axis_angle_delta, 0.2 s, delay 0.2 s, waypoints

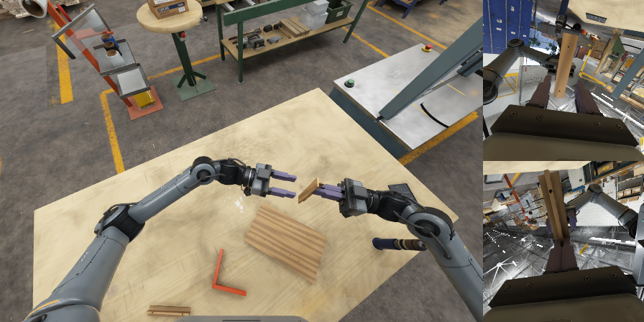R 357 -230 306, 24 97 2, -97 23 12, 5. L 373 -159 283, -22 -97 -2, 97 -22 -12, 46. Base. Head 0 64. Camera 222 0 779, 44 0 -90, 0 -100 0

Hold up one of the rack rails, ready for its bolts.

right position: 0.0 0.1 0.0; rotation: 0.62 -0.38 0.69 0.1; gripper: 0.0
left position: 0.1 0.1 0.0
base: 0.1 0.2 0.0
head: 0.1 0.0
